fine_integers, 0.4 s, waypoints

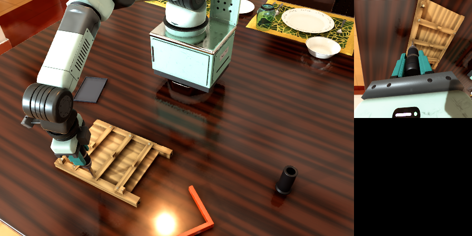R 609 -11 175, -18 -6 -98, -87 -46 19, 31. Camera 919 451 813, -61 -34 -71, -49 87 0
60855,-1105,17455,25606,-15443,-1769,3107

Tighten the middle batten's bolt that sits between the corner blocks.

60767,-1098,17146,25597,-15444,-1772,0
